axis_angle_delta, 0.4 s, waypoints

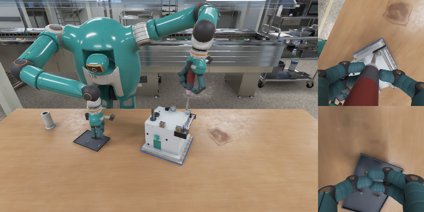R 426 43 31, 1 0 -100, 100 0 1, 0, tips 0 -6 129, 12 3 130, -12 4 130. L 405 449 273, -13 -8 -99, 83 54 -15, 21, tips 0 20 129, 12 -17 130, -12 -20 130. Base. Camera 1057 322 607, -84 0 -54, 0 100 0

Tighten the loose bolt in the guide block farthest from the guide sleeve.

right position: 0.0 0.0 -0.1; rotation: -0.01 1.00 -0.01 0.1; thumb: 0.0 0.1 -0.1; index: 0.0 -0.1 -0.1; middle: 0.0 -0.1 0.0
left position: 0.5 1.0 0.1; rotation: 0.21 0.93 -0.29 0.2; gripper: 0.6; thumb: 0.0 -1.1 -0.5; index: 0.0 1.2 -0.7; middle: 0.0 1.0 -0.6
base: 0.0 0.0 0.0
